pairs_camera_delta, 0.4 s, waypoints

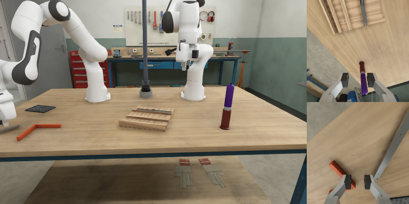R -668 91 796, 1 94 34, -87 -16 46, 24. L 158 -169 870, 0 94 33, 47 -30 83, 35. Camera 1186, 0 -94 -33

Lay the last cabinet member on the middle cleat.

R: position x=-71 y=+16 z=-14 rotation rx=-0.2 ry=+9.9 rz=+3.9 | L: position x=+0 y=+0 z=+0
